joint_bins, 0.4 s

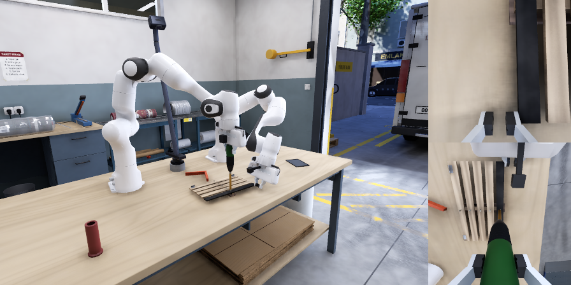R joints 41 11 -4 119 1 50 -46, 520 -12 995, 0 -1 -100, 99 -12 0, 37. L joints -42 62 56 120 -54 31 -52, 577 136 786, -6 -39 -92, -99 14 0, 15. Camera 1359 -818 1316, -74 63 -23, 65 76 -3

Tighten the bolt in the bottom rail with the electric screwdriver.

128 129 128 127 128 127 128 0 128 128 128 128 128 128 128 48
